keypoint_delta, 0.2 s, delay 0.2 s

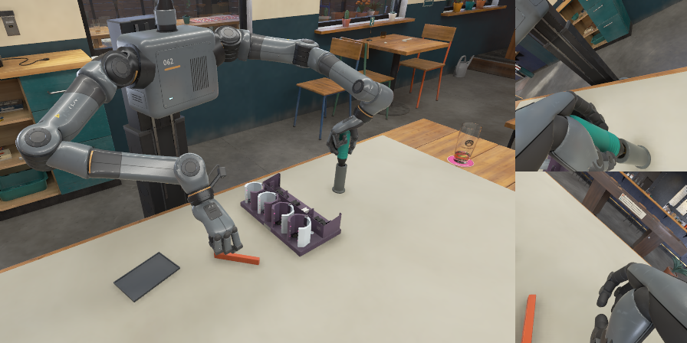R -90 618 657, 0 100 0, 62 0 -78, 2, tips 18 33 107, 25 60 109, 6 44 74, -13 40 66. L 293 565 1088, 8 99 -9, 96 -10 -28, 28, tips 18 -25 123, 26 -70 124, 6 -69 124, -14 -43 56. Base. Camera 731, -1 51 86, 100 1 0

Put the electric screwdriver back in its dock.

R500500500502499497496499504t500500500i500500500m500500499r500500500 L500504500485501504514498496t503473491i501512497m499512495r500501501 B500500500
